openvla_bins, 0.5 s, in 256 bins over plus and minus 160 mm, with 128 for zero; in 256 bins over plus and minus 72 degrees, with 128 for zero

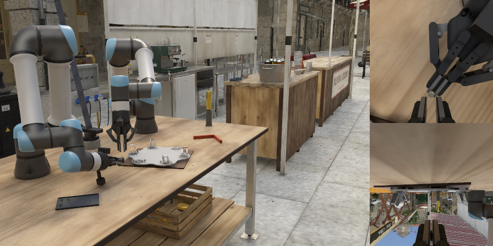R -276 157 1563, 49 6 87, -86 -10 49, 3. L -267 98 1581, 4 100 0, -99 4 -9, 12. Camera 576, -2 -97 -23

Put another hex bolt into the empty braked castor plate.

128 128 128 128 128 128 0 128 141 132 128 128 128 36
